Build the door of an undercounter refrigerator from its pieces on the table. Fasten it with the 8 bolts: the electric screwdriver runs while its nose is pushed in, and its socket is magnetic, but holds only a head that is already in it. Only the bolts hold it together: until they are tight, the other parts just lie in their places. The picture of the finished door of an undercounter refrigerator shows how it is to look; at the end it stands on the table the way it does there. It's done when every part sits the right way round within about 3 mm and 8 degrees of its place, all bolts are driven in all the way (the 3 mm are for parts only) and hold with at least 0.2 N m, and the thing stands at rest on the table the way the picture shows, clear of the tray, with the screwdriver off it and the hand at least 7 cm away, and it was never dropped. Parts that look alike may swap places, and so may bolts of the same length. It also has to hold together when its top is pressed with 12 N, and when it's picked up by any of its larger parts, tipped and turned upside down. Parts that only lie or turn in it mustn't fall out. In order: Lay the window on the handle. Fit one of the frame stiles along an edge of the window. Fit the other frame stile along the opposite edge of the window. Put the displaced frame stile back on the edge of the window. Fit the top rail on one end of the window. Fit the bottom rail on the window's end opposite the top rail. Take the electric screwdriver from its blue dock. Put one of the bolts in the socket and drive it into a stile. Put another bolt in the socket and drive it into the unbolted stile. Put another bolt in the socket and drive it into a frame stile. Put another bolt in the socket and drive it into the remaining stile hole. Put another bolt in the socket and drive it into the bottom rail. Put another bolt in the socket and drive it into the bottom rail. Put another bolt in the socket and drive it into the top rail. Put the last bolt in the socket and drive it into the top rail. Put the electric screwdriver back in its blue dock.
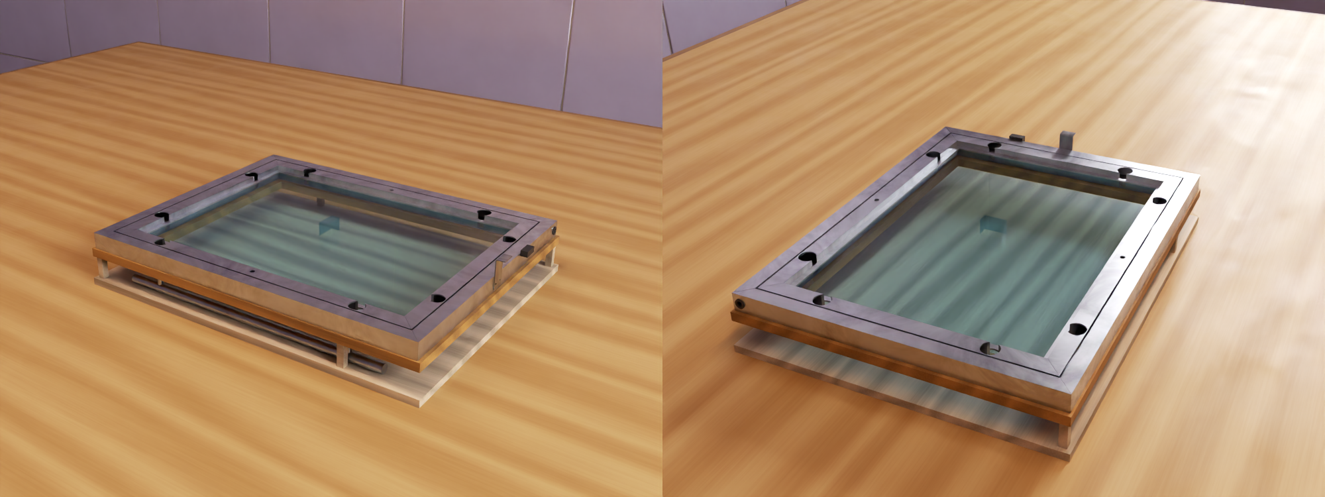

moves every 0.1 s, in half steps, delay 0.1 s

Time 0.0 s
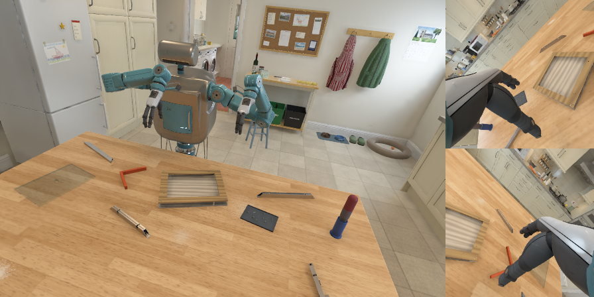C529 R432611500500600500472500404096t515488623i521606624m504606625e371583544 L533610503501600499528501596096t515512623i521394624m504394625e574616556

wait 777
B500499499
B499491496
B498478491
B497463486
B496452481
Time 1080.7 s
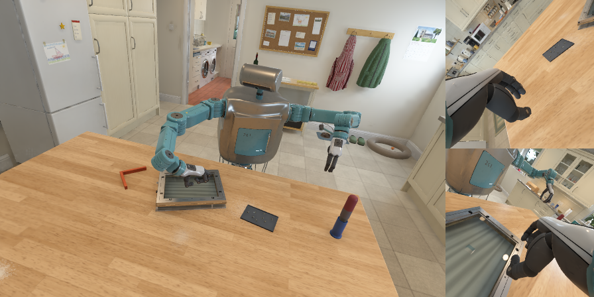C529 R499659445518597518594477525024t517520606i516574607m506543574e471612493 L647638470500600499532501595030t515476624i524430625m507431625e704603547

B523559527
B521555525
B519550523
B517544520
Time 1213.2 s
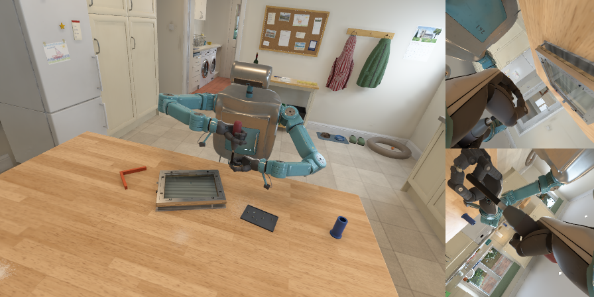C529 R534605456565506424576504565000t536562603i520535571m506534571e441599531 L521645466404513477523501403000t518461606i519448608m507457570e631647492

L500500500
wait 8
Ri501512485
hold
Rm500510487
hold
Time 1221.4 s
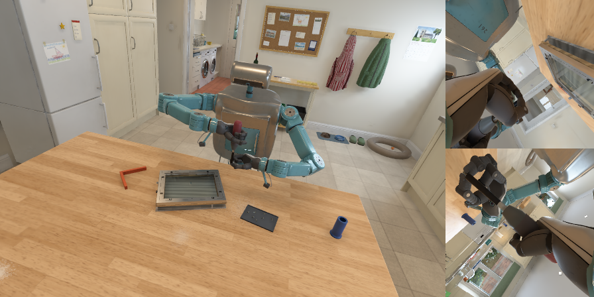C529 R534605456565506424576504565000t536562603i520535571m505534571e441599531 L521641466403508478522502403000t518461607i519448608m507457570e630649493

L500516500
Ri502512485m500510487 L500518500
L500514500
L500508500t500499499
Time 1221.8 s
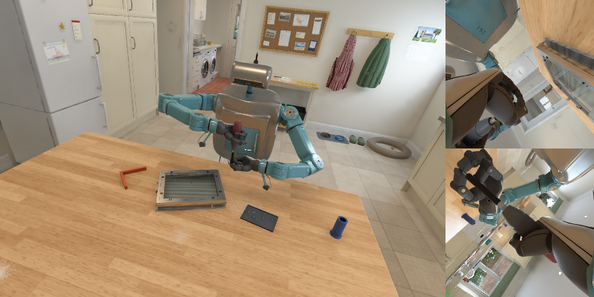C529 R534605456565506424576504565000t536562603i520535571m505534571e441599531 L521644466403508478522502403000t518461606i519449608m507457570e630651494

L500504500
hold
hold
hold
hold
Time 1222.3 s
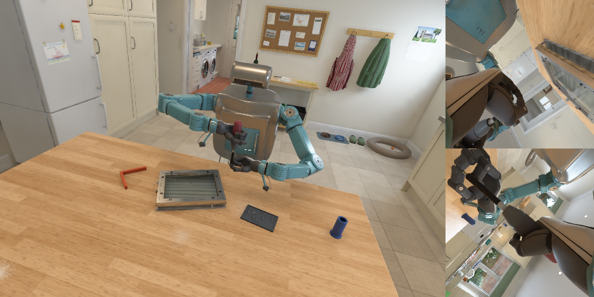C529 R534605456565506424576504565000t536562603i520535571m505534571e441599531 L521645466403508478522502403000t518460606i519449608m507457570e630651494

hold
Ri501512485
hold
hold
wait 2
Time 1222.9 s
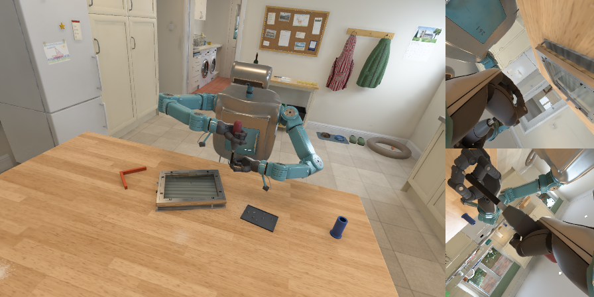C529 R534605456565506424576504565000t535562603i519535571m505534571e441599531 L521645466403508478522502403000t518460606i519449608m507457570e630651494

Rm501509486
hold
Ri502512485
hold
hold
hold
Rm500510486
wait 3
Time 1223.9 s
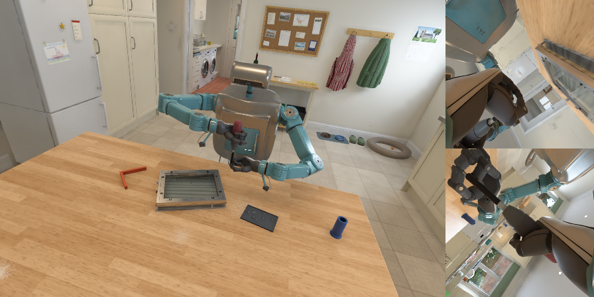C529 R534605456565506424576504565000t535562603i519535571m506534571e441599531 L521645466403508478522502403000t518460606i519449608m507457570e630651494

hold
Rm499510487
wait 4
Ri503512485
hold
hold
Rm500509486
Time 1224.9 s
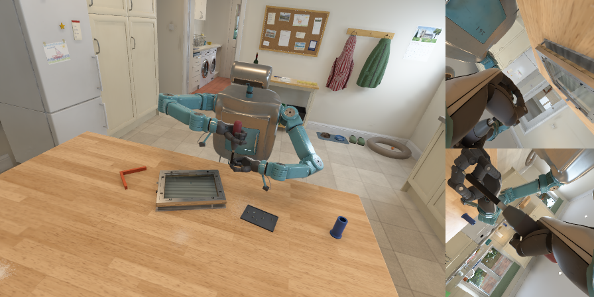C529 R534605456565506424576504565000t536562603i520535571m505534571e441599531 L521645466403508478522502403000t518460606i519449608m507457570e630651494

hold
hold
hold
Ri502512485m500510487
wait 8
Ri501512485
hold
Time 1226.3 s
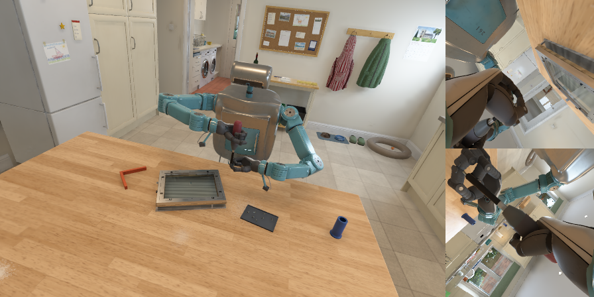C529 R534605456565506424576504565000t536562603i520535571m505534571e441599531 L521645466403508478522502403000t518460606i519449608m507457570e630651494

hold
hold
hold
hold
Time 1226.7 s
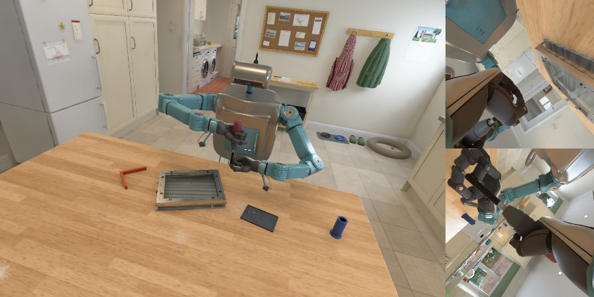C529 R534605456565506424576504565000t535562603i519535571m505534571e441599531 L521645466403508478522502403000t518460606i519449608m507457570e630651494

hold
hold
Ri502512485
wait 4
Rm501510487
hold
hold
Ri502512485
hold
hold
hold
Rm500509486
hold
hold
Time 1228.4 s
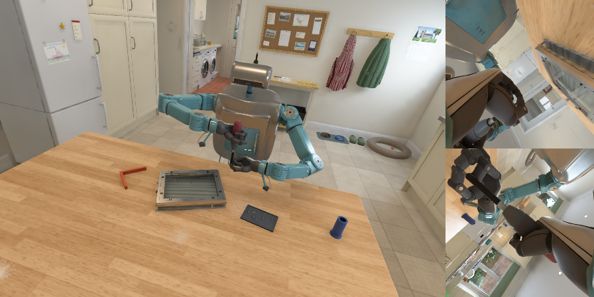C529 R534605456565506424576504565000t536562603i520535571m506534571e441599531 L521645466403508478522502403000t518460606i519449608m507457570e630651494

Rm499510487
hold
hold
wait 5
Ri503512485
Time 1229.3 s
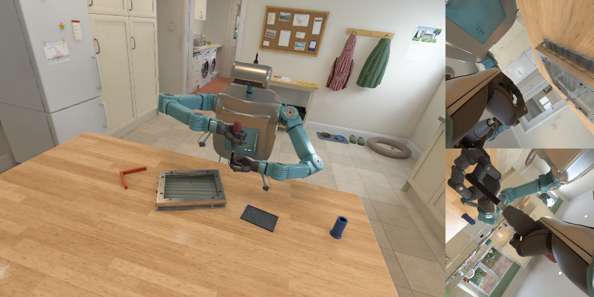C529 R534605456565506424576504565000t536562603i519535571m505534571e441599531 L521645466403508478522502403000t518460606i519449608m507457570e630651494

hold
Rm500509486
hold
hold
hold
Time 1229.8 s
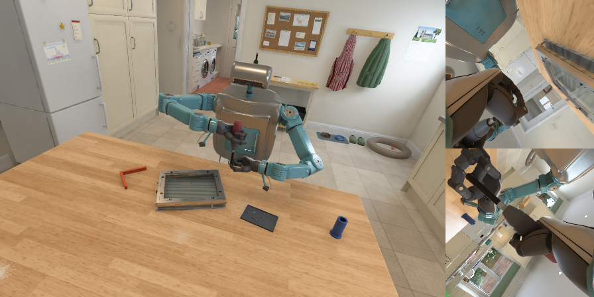C529 R534605456565506424576504565000t536562603i520535571m505534571e441599531 L521645466403508478522502403000t518460606i519449608m507457570e630651494

Rm500510487
Ri502512485
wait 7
Ri501512485
hold
hold
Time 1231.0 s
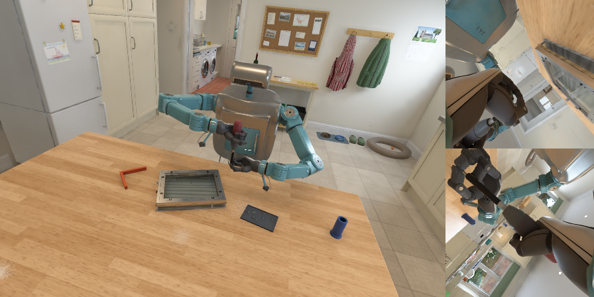C529 R534605456565506424576504565000t536562603i519535571m505534571e441599531 L521645466403508478522502403000t518460606i519449608m507457570e630651494

hold
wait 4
Ri502512485
hold
hold
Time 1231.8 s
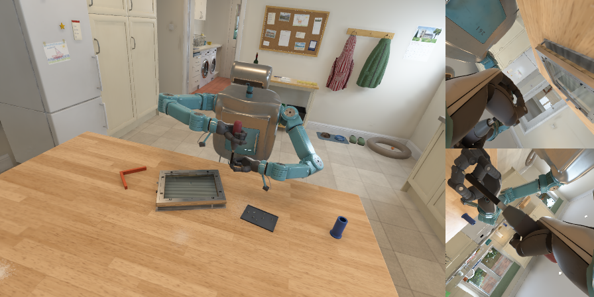C529 R534605456565506424576504565000t535562603i519535571m505534571e441599531 L521645466403508478522502403000t518460606i519449608m507457570e630651494

hold
hold
Rm501510487
hold
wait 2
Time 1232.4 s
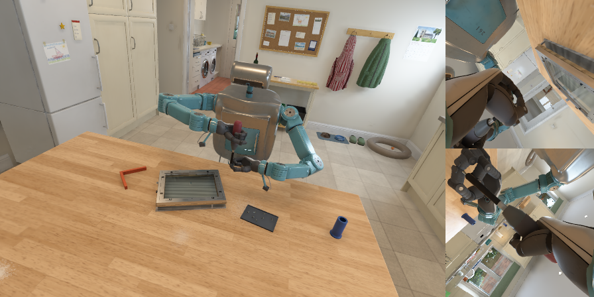C529 R534605456565506424576504565000t535562603i519535571m506534571e441599531 L521645466403508478522502403000t518460606i519449608m507457570e630651494

hold
Ri502512485m500510487
hold
hold
hold
hold
Rm499510487
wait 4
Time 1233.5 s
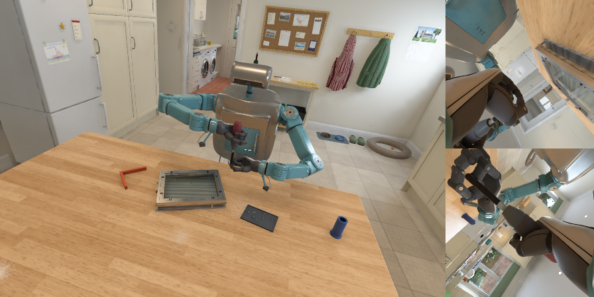C529 R534605456565506424576504565000t535562603i519535571m505534571e441599531 L521645466403508478522502403000t518460606i519449608m507457570e630651494

hold
hold
hold
hold
Ri503512485m500509487
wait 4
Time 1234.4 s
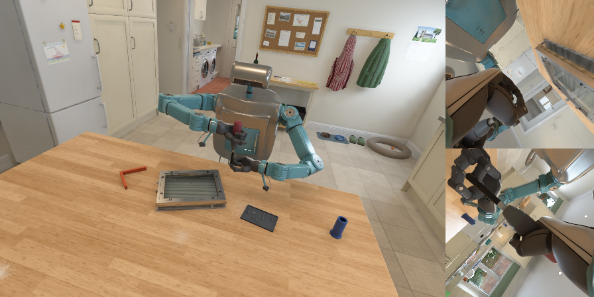C529 R534605456565506424576504565000t536562603i520535571m505534571e441599531 L521645466403508478522502403000t518460606i519449608m507457570e630651494

Rm500510486
hold
hold
Ri502512485
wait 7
R497496499i501512485 L504502499501498497500t500501500i500499500m500500501
R492496496 L505504496504496494500t500503500i499495500m500500502
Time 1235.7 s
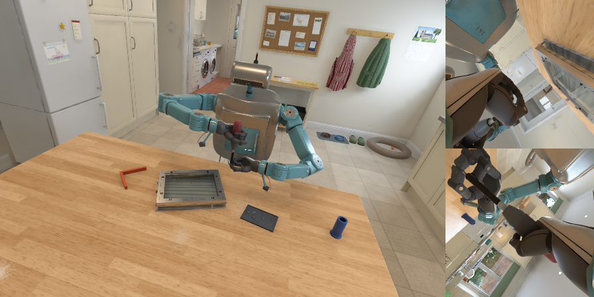C529 R534605456565506424576504565000t536562603i520535571m505534571e441599531 L521645466403509477523502403000t518460606i519448608m507457570e630651494

R478498493500504500500 L509506490509492490500t500506501i499492500m499499503
R463504486500508500500 L515508484514488486500i499492500m500500502
R442512476503514501500 L520510478519484482500m500500502
R428520466503518501500 L522512473522482479500t500502500m500500502
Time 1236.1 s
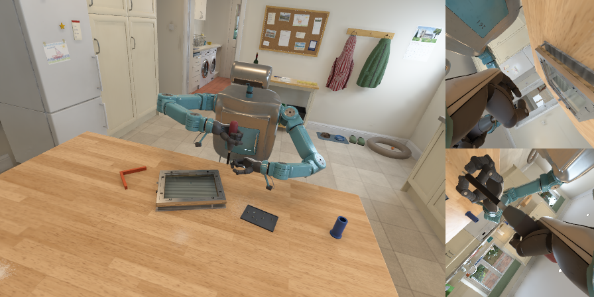C529 R526606452560505420580504560000t535562603i519535571m505534571e438600534 L525648462407520471532509406003t517466607i518440608m506456573e634648494

R419526463500518500500 L521516471523482477500
R417532464500520500500m501510487 L521516471523482477500
R412534464500520500500 L521518471523480477500
R411536464502520499500i502512485e483518519 L522518473523480477500
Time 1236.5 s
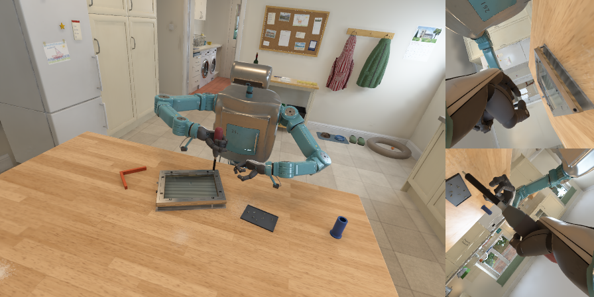C529 R508612444548505413587504548000t535562603i519535571m506534571e434605538 L530652456416541464547518413004t517467606i518439608m506456574e638643492

R408534463502522499500 L523516470523480477500
R410530462501522502500 L523514468523482477500
R410528462501520502500 L521516469523482477500
R412528464502520499500 L519518470523480477500
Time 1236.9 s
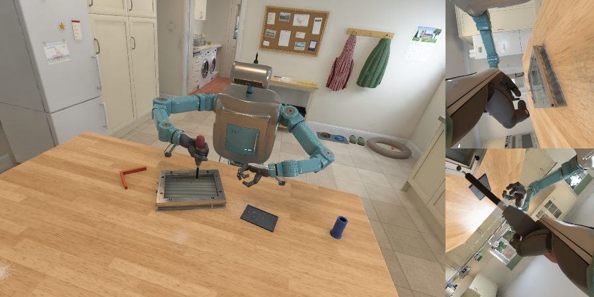C529 R488619436535504406594504535000t535562603i519535571m506534571e432609540 L535657449430561462562523425004t517467606i518439608m506456574e639637490

R414532463502520499500m500510487 L520518472523480477500e497468486
R414532461500520500500 L520516472523482477500
R424534466500518500500 L519516470523482477500
R437538472502516499500 L519520470523480477500
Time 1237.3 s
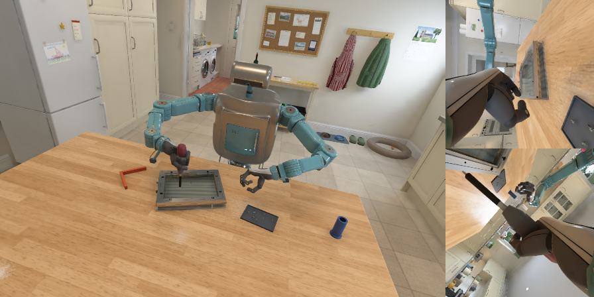C529 R468628427520504402598503521000t535562603i519535571m506534571e433614539 L541662443450580466577523441004t517467606i518439608m506456574e638631487

R455534482502512499500i503512486 L521520469523480477500
R473532491503508501500m499509487 L519518470523480477500
R486524497 L519516470523480477500
R496516499 L521518469523480477500
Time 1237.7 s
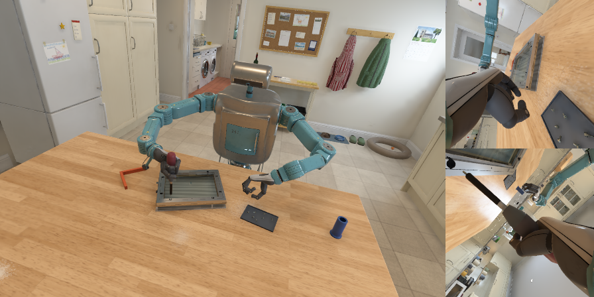C529 R462634425516505401599503516000t536562603i520535571m505534571e434618538 L546666437467591474587519455004t517467606i518439608m506456574e633627484

R500508500i502512485 L520520467523482477500
L520520467523482477500
L518520468523482477500
L518520468522480477500
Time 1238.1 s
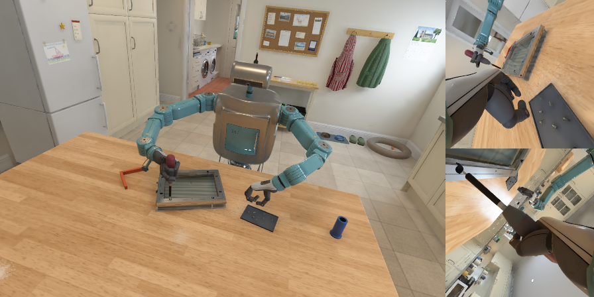C529 R462635425516505401599503516000t536562603i520535571m505534571e434619538 L551670431485598487595510470004t517467606i518439608m506456574e625624481

L518524472519482481500
L515526477515486484500
L512530485510492488500
L507528491505494492500
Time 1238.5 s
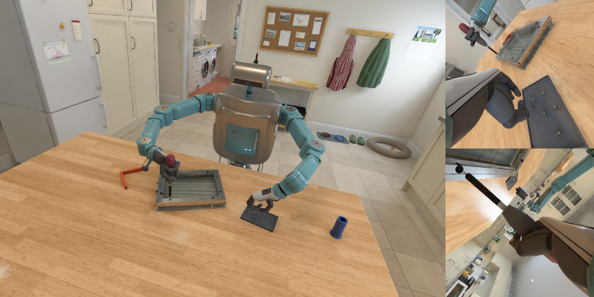C529 R462635425516505401599503516000t536562603i520535571m505534571e434618538 L555676427498600499598502481004t517467606i518439608m506456574e615623479

Rm500510487 L502524495
L499518498e491500499
Ri501512485 L500510500500500500500
hold
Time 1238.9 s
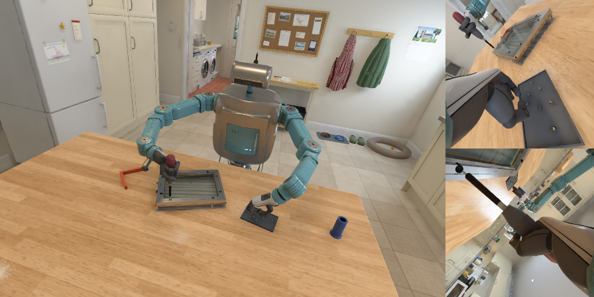C529 R462635425516505401599503516000t536562603i519535571m505534571e435618538 L555680426500600500598500482004t517467606i518439608m506456574e613624479

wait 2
L500500500
Rm501509487
hold
Ri502511485
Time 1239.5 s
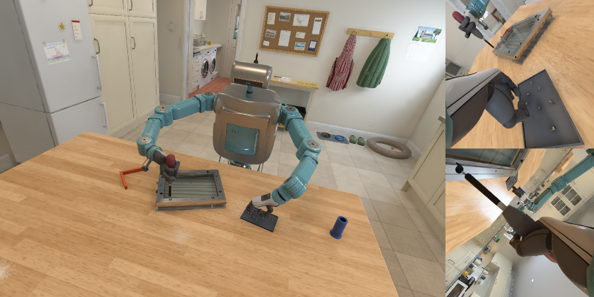C529 R462635425516505401599503516000t535562603i519535571m506534571e435618538 L555680426500600500598500482004t517467606i518439608m506456574e613624479

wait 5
Rm500509487
hold
hold
hold
hold
Ri502511484m499509487
hold
hold
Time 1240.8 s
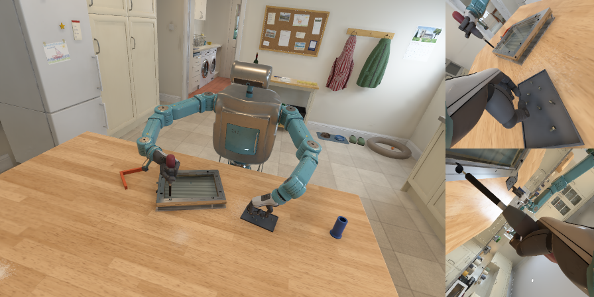C529 R462635425516505401599503516000t535562603i519535571m505534570e435618538 L555680426500600500598500482004t517467606i518439608m506456574e613624479

hold
hold
hold
hold
Rm500510487
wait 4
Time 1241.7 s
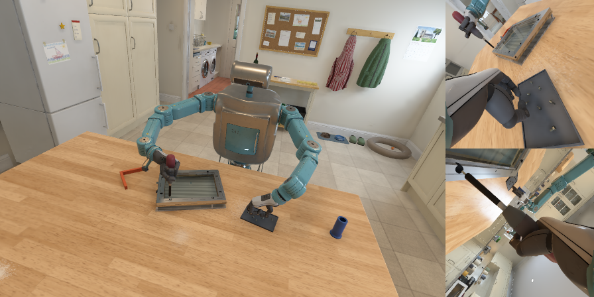C529 R462635425516505401599503516000t536562603i520535571m506534570e435618538 L555680426500600500598500482004t517467606i518439608m506456574e613624479

Rm501510487
hold
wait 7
Rm500510487
hold
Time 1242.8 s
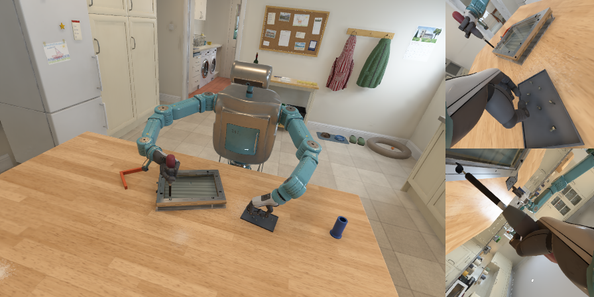C529 R462635425516505401599503516000t536562603i520535571m506534570e435618538 L555680426500600500598500482004t517467606i518439608m506456574e613624479

Ri503512485
hold
Rm499510487
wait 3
Ri502512485
hold
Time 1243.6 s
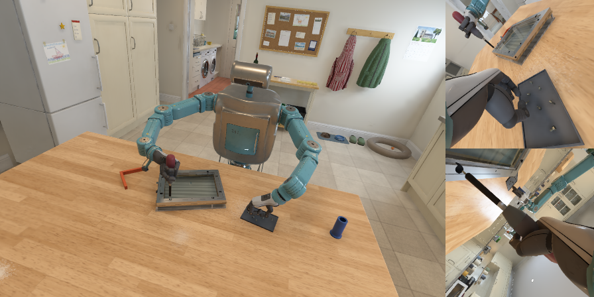C529 R462635425516505401599503516000t536562603i520535571m505534570e435618538 L555680426500600500598500482004t517467606i518439608m506456574e613624479

hold
hold
hold
Rm500510487
hold
Ri502512485
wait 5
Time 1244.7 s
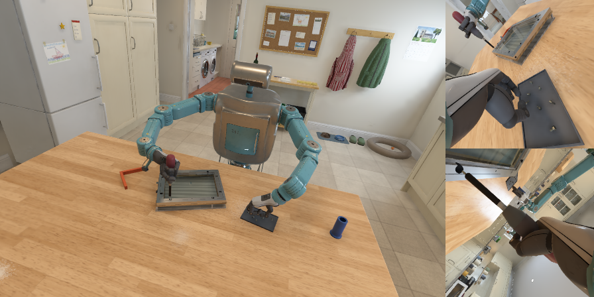C529 R462635425516505401599503516000t536562603i520535571m505534570e435618538 L555680426500600500598500482004t517467606i518439608m506456574e613624479

Ri501512485m501510487
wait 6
Rm500510487
Ri502512485
hold
hold
